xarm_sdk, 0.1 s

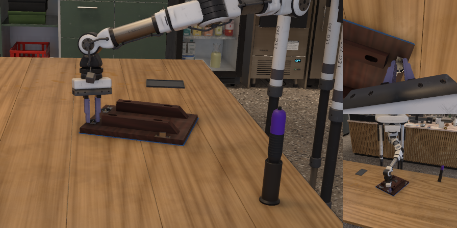R 908 -87 31, 3 14 -99, 98 -22 0, 18. Base. Camera 1584 1411 591, -51 -80 -31, -85 52 5
arm.set_servo_cartesian([907.6, -87.0, 30.8, -180.0, -8.4, 77.5])
arm.set_gripper_position(140)
base.move(0.0, 0.0, 0.0)

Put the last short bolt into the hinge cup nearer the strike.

arm.set_servo_cartesian([907.7, -87.0, 33.9, -179.9, -8.4, 77.5])
arm.set_gripper_position(136)
base.move(0.0, -0.2, 0.0)
